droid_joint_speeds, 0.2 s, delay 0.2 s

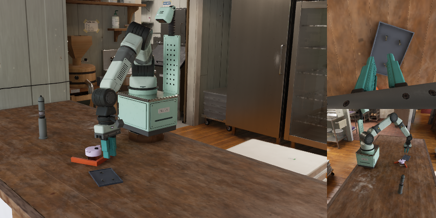R joints -50 58 -23 87 39 41 86, 444 306 98, -2 10 -99, 98 18 0, 24. Camera 1214 1442 597, -66 -71 -23, -74 68 1

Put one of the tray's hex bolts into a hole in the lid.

[0.01, 0.31, 0.05, -0.23, 0.23, -0.17, 0.39, 0.75]
